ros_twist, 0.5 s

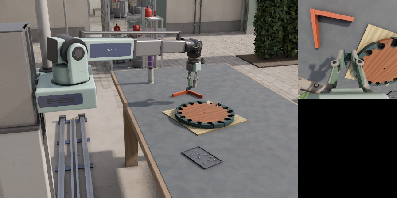R 729 335 108, -1 0 -100, 58 -81 0, 20. Base. Camera 83 -1375 728, 21 91 -37, 97 -22 -1

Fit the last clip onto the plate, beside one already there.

twist: {linear: {x: 0.096, y: -0.107, z: -0.003}, angular: {x: -0.02, y: -0.02, z: -1.18}}
gripper: {position: 0.017}
cmd_vel: {linear: {x: 0.000, y: 0.000}, angular: {z: 0.000}}
